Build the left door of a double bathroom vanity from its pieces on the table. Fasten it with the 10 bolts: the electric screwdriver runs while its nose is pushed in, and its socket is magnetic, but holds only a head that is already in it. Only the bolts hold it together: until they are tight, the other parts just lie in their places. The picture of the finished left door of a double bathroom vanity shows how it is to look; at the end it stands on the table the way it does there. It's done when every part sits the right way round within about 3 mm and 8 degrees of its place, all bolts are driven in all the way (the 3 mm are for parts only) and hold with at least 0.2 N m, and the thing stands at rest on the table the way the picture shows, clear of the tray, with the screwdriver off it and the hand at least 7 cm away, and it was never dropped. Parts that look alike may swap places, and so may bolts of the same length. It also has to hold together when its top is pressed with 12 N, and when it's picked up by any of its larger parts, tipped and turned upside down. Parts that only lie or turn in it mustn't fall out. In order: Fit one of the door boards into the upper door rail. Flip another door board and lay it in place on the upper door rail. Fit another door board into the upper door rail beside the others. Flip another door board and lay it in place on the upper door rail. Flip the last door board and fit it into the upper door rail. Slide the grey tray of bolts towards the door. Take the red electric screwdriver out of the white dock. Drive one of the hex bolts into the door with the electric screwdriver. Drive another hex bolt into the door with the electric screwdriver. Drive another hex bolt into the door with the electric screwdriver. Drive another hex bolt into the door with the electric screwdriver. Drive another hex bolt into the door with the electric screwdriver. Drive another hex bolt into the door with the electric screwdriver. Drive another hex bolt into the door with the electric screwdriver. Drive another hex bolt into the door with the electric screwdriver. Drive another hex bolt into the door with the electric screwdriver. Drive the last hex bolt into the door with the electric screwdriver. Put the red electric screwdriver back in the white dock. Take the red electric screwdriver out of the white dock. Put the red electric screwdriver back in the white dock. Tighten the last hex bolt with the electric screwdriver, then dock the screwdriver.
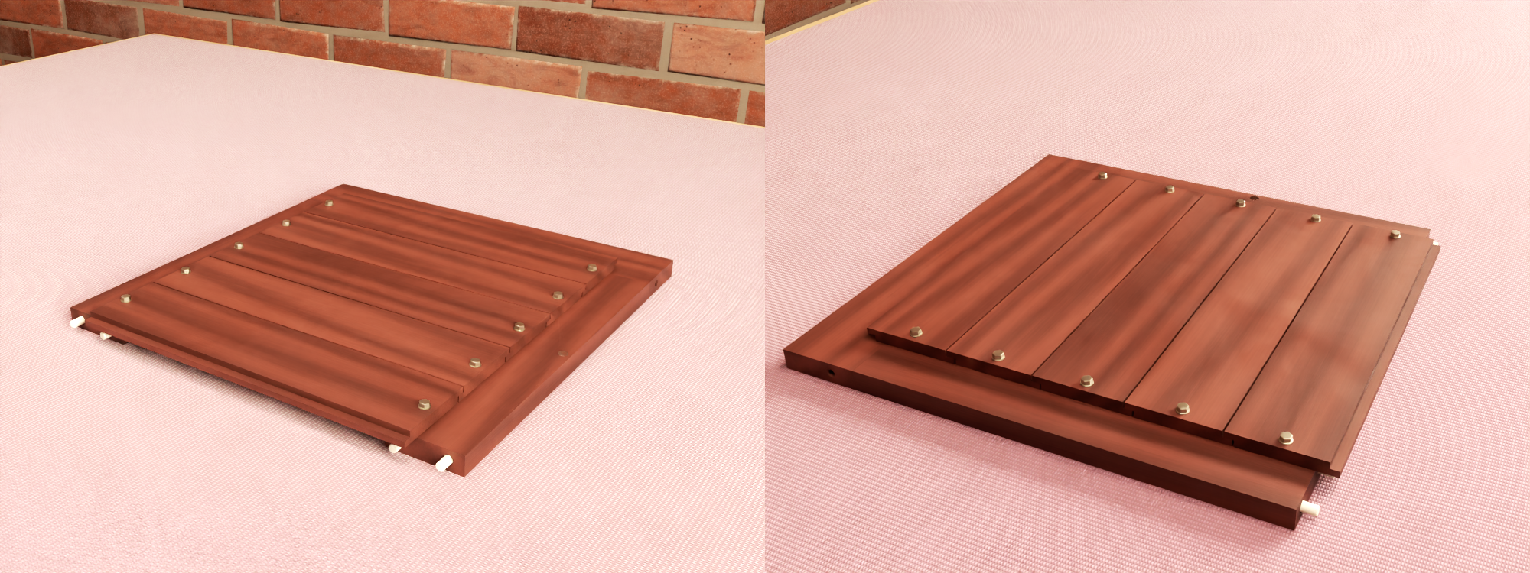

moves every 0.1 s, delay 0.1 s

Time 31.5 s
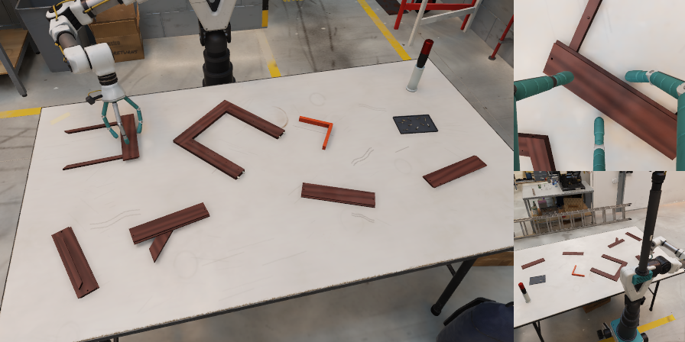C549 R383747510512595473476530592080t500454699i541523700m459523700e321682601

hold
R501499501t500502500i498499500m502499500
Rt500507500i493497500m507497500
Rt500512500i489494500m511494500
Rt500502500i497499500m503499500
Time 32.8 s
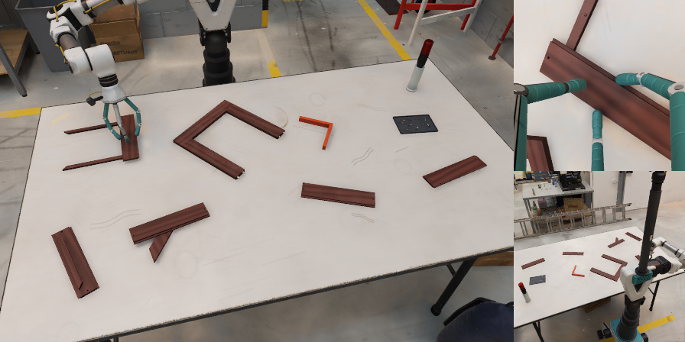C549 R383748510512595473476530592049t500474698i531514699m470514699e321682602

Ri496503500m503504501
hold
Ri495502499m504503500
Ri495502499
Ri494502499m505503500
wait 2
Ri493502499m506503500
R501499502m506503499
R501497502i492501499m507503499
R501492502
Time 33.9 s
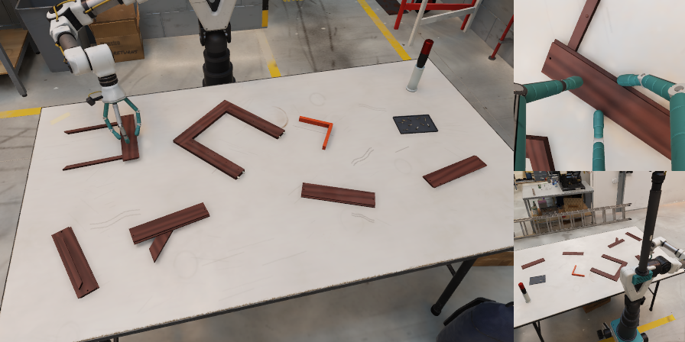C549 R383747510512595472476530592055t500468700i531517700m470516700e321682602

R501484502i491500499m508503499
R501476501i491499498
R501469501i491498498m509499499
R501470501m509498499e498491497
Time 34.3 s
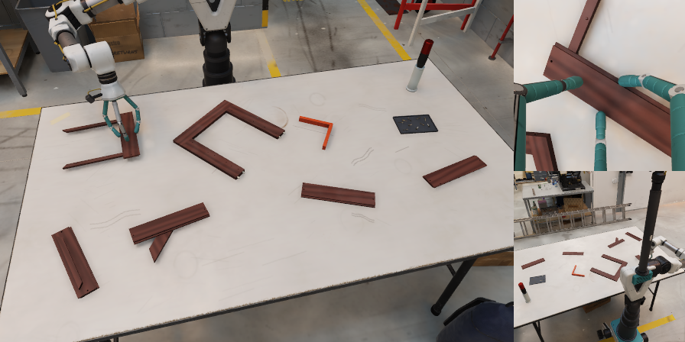C549 R383744510512595472476530592057t500468700i530519700m470520700e320680601

R501478501i490497498m509497498
Rm510496498
Ri489496498m510495498
Ri489496497m511496498
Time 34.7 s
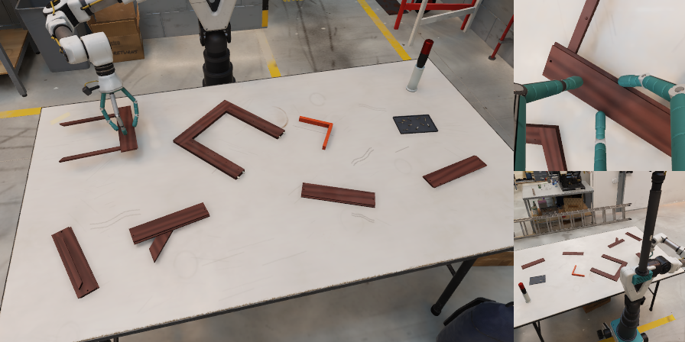C549 R383737510512595472476530592056t500468700i530518700m469519700e320677600

Rm511496498
Ri488496497m512496497
R501498501
Rm513497497
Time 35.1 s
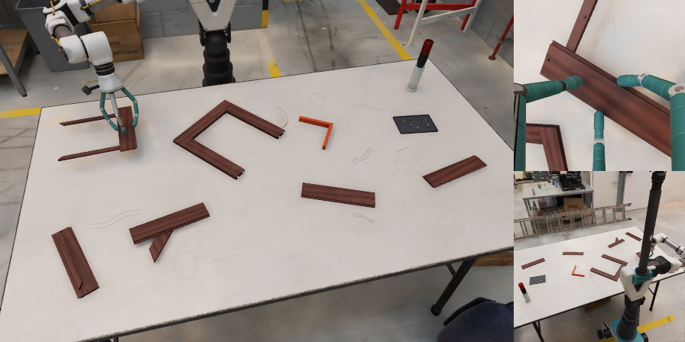C549 R383736510512595472476530592055t500468700i530517699m469517700e320677600

hold
Ri487497498m514498498
hold
Ri486497497m515498497
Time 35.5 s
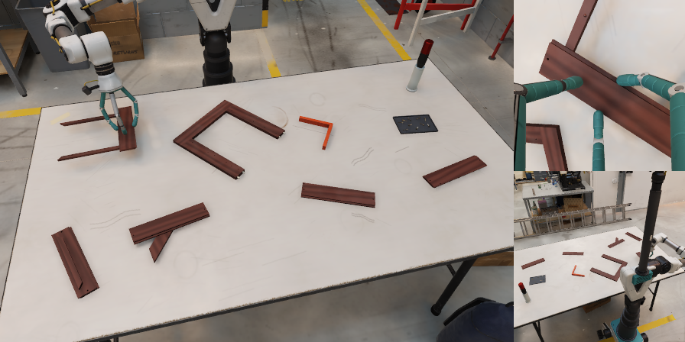C549 R383736510512595472476530592054t500468700i530516700m469516700e320677600

hold
Ri485497497m515498497
hold
Ri484497497m516498497
hold
Ri483497497
Ri483497496m517498497
Ri482497496
hold
R501494501m518499496
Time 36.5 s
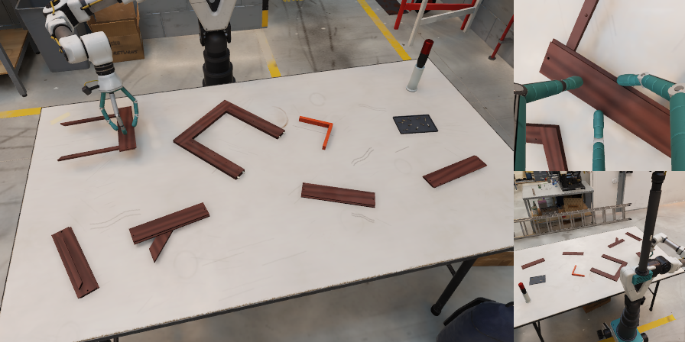C549 R383736510512595472476530592055t500468700i531517700m470516700e320677600

R501487501i481497496
R501484501m519498496
R501487501i480496496
Ri480496495
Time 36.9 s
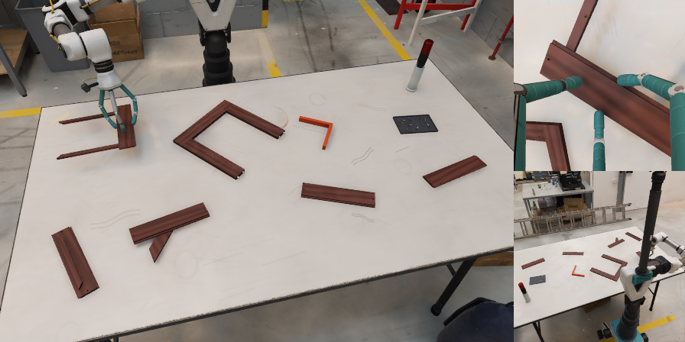C549 R383733510512595472476530592055t500468700i531517700m470517700e320676600

Ri479496495m520498496
Rm520497496
hold
Ri478496495m521497495
hold
Ri477496495
Rm522497495 B502500500
Ri476496494 B504501500
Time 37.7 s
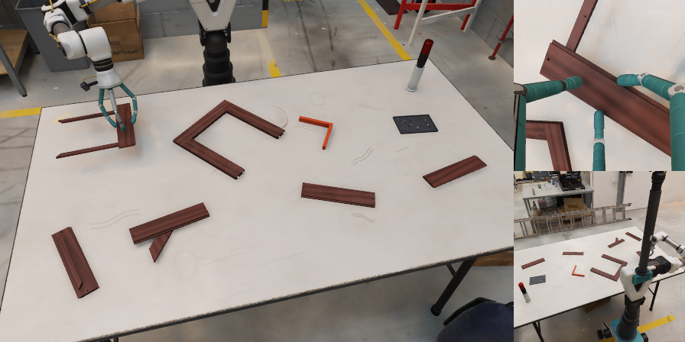C549 R383733510512595472476530592055t500468700i530517700m470517700e320675599

Rm523497495 B505501500
B506501500
Ri475496494 B508501500
Rm524496494 B509501500
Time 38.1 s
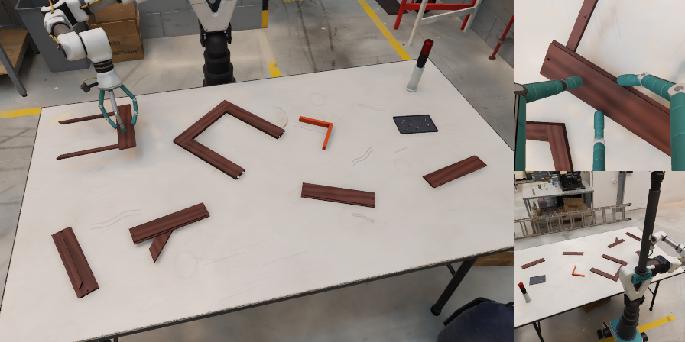C549 R384733508512595472476530592055t500468700i531517700m470517700e320675598

B509501500
Ri474496493 B510501500
Rm525496494 B511501500
Ri473495493 B511501500
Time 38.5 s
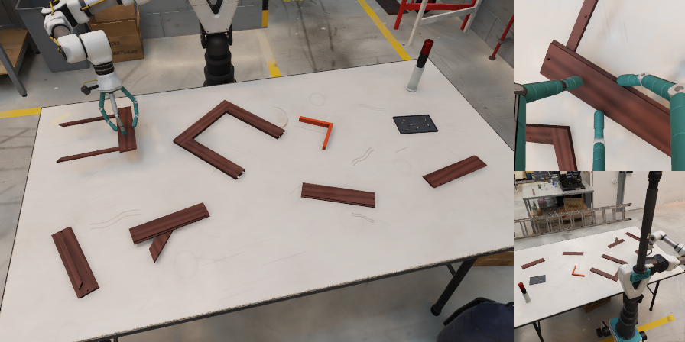C549 R385732504512595472476530592055t500468700i530517700m470517700e322675593

B511501500
Rm526496494 B511502500
Ri472495493m526496493 B510502500
Rm527496493 B510501500
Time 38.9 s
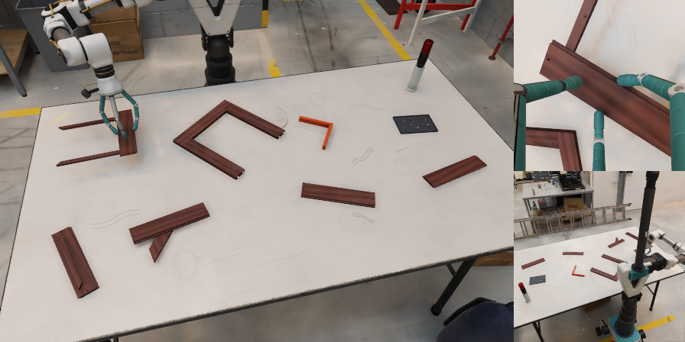C549 R386733501512595472476530592055t500468700i530517700m470517700e323675590

B509501500
Ri471495492 B508501500
Rm528495493 B507501500
Ri470495492 B506500500
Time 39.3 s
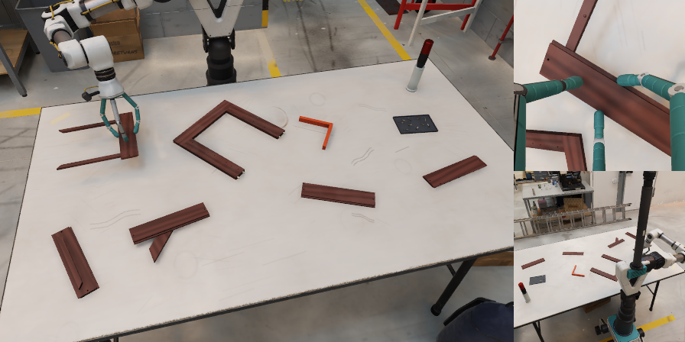C549 R388733497512595473476530592055t500468700i530517700m470517700e324675586

B505500500
Rm529495492
Ri469495492 B502501500
Rm530495492
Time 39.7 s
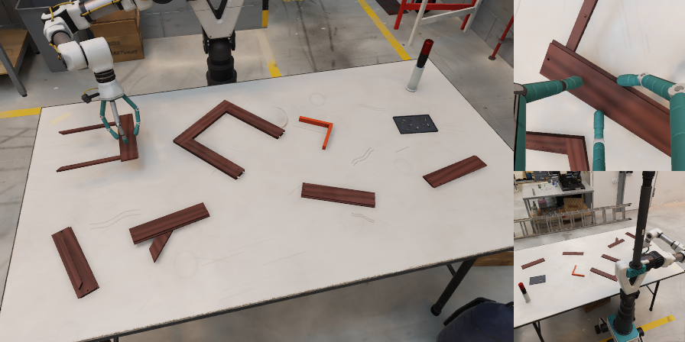C549 R388733495512595473476530592055t500468700i530517700m470517700e325675584

hold
Ri468495491
Rm531495492
Ri467495491
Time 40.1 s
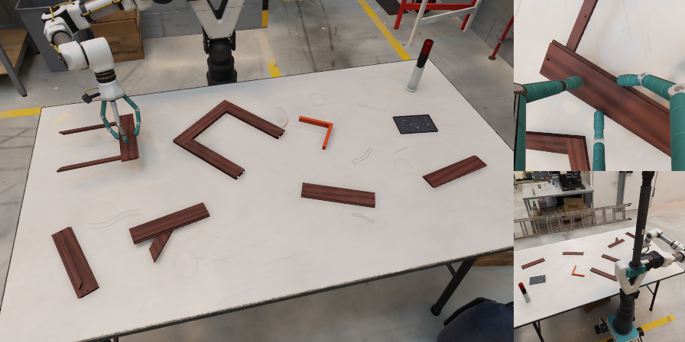C549 R389732495512595472476530592055t500468700i530517700m470517700e325675584

Rm531495491
Rm532495491
Ri466494491
Ri466494490
Rm533494491
Ri465494490
Rm534494490
Ri464494490
hold
Rm535494490
Ri463494489
hold
Rm536494489
Ri462494489
hold
Rm537494489
Ri461494488
hold
Rm538493488
Ri460494488
hold
Rm539493488
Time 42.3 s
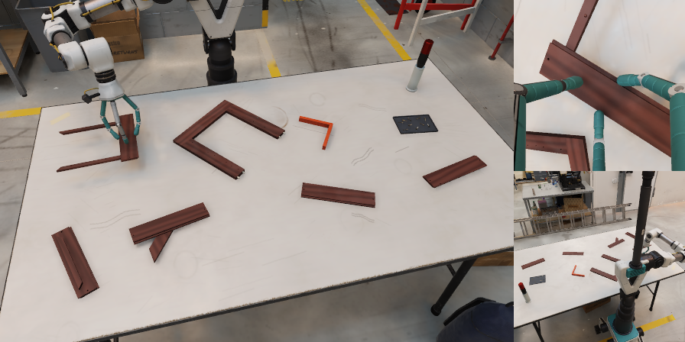C549 R389733495512595472476530592055t500468700i530517700m470517700e325675584

Ri459493488
hold
Ri459493487
Rm540493488
Ri458494487
hold
hold
Rm541493487
Ri457493487
hold
hold
Rm542493487
hold
hold
hold
Ri456494487m543493487
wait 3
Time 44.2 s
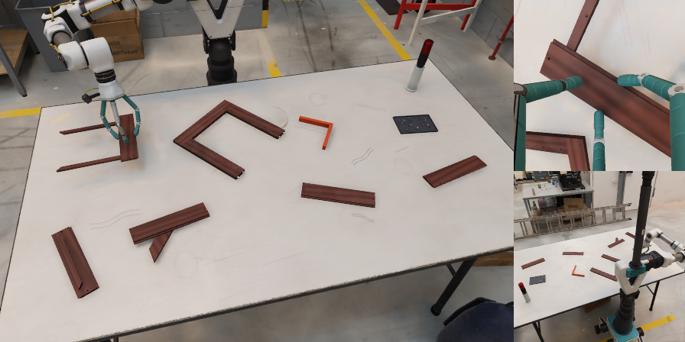C549 R389733495512595472476530592055t500468700i530518700m470517700e325675584

hold
Ri456492486
hold
hold
Rm544494487
hold
hold
Ri457491486
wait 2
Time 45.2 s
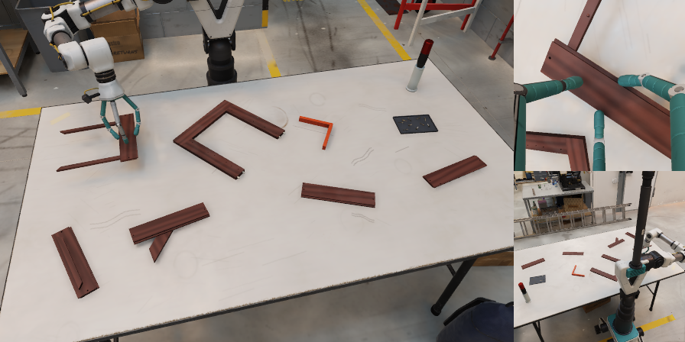C549 R389733495512595472476530592055t500468700i531518700m470517700e325675584

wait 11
Rm544495487
hold
Ri457491486m544495486
Rm544494486
hold
R508499505501494502500
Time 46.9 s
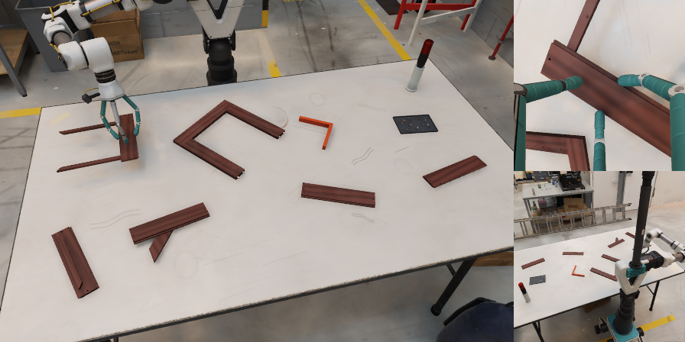C549 R389733495512595472476530592055t500468700i531518700m470518700e325675584

R519499510501486504500
R529499515502477506500i457490487
R535499517503472507500
R538499518503470507500
